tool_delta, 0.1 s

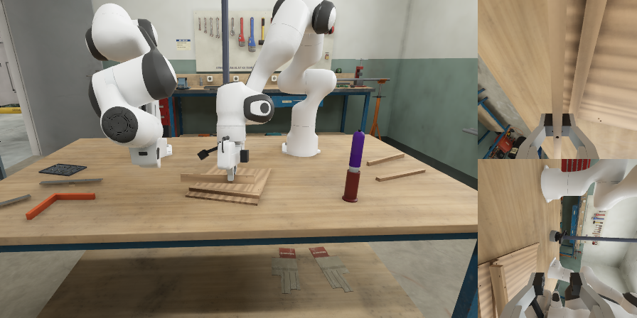R -243 202 801, -4 31 95, -2 -95 30, 31. L -23 341 806, 1 98 -22, 21 21 95, 8. Camera 1186, 0 33 94, 100 0 0

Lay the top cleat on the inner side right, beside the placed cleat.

R500500500 L492494515485504503492
